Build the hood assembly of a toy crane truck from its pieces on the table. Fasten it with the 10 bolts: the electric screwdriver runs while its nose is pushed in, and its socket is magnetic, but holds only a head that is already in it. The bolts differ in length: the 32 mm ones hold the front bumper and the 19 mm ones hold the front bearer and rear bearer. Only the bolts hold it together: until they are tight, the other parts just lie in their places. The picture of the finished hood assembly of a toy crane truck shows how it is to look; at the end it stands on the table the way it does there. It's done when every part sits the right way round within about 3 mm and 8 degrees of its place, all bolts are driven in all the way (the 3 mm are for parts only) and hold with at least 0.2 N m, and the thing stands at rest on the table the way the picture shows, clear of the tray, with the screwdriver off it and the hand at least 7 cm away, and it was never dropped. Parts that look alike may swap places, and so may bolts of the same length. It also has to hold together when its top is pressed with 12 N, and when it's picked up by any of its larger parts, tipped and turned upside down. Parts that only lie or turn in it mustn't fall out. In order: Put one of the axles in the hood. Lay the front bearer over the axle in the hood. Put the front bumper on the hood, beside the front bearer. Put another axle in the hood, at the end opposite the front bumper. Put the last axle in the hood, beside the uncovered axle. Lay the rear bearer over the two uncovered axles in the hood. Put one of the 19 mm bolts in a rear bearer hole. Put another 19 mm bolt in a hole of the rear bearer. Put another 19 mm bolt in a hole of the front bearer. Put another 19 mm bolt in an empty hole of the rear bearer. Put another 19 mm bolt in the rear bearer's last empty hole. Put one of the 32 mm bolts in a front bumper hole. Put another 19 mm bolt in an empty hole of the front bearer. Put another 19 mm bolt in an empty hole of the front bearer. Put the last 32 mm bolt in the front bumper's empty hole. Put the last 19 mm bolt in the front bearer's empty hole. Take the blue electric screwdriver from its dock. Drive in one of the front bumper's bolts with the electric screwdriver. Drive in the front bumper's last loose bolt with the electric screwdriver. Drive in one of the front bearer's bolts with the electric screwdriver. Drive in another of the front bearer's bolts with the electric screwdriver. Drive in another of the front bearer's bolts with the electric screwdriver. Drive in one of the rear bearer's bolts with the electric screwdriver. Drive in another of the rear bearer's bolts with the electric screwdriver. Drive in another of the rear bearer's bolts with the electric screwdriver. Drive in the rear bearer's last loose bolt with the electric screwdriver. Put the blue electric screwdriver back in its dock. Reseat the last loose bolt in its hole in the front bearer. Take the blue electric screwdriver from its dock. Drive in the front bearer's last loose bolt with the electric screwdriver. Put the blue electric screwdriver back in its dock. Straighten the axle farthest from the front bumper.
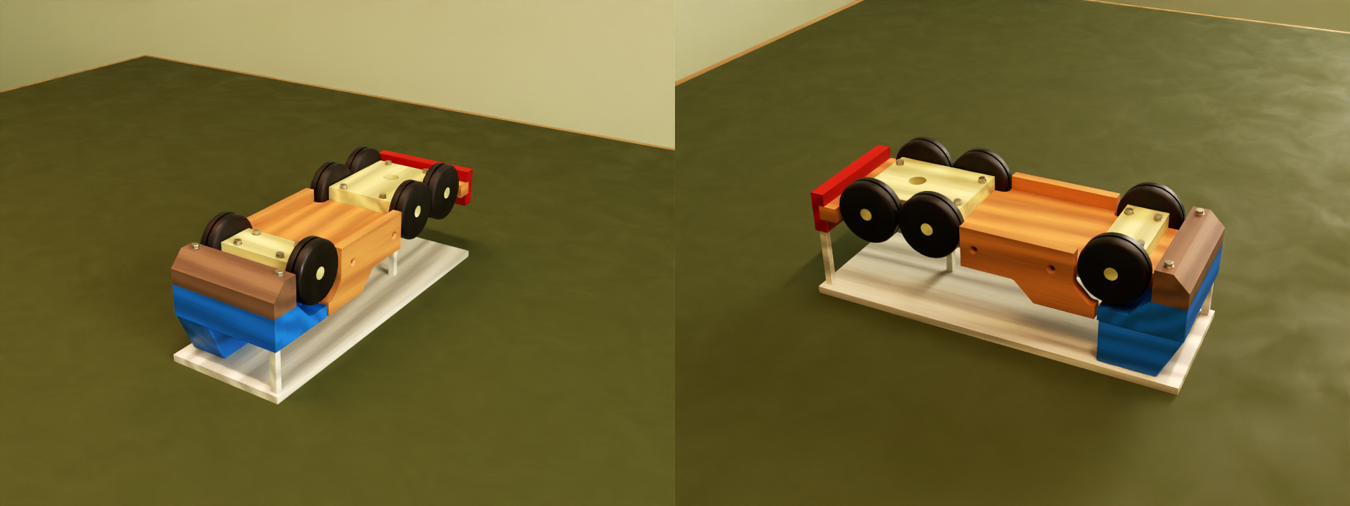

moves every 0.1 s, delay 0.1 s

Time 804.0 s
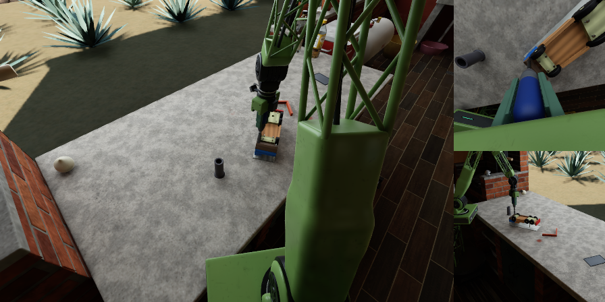C547 R530636412500600498569501572033e535477348 E492548

hold
R500505500
hold
hold
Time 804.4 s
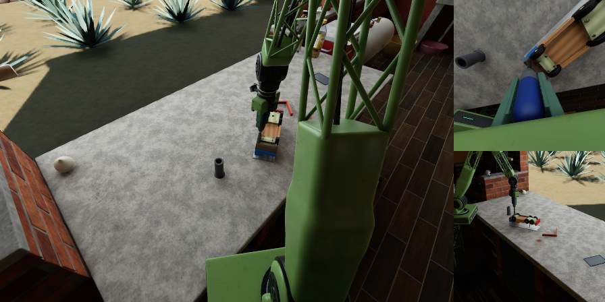C547 R530636412500600499569501572033e535477348 E492548

hold
hold
hold
hold
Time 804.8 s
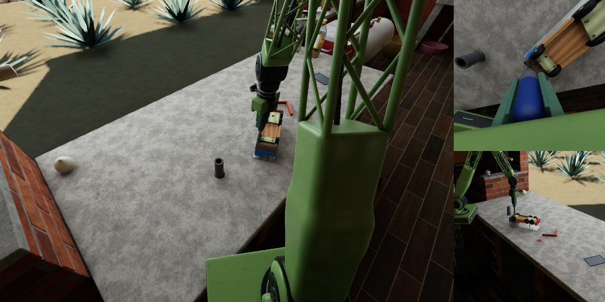C547 R530636412500600499569501572033e535477348 E492548

R501505501
R502504502498500501500
R503504504497500503500
R504503505495500505500
